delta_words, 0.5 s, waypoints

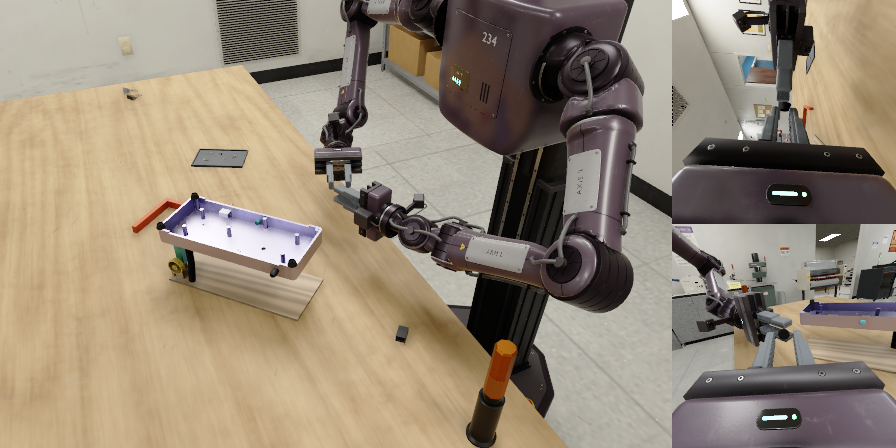R 9 632 991, 3 0 -100, -100 1 -3, 26. L 10 634 947, -73 2 69, -1 100 -3, 14. Base. Camera 782, 0 60 80, 100 0 0

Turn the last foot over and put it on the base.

R right 1 up 16 near 3 tipnear 7 tipright 41 L left 4 up 20 near 64 tipnear 38 cw 14 tipleft 12 close 14 B500500500
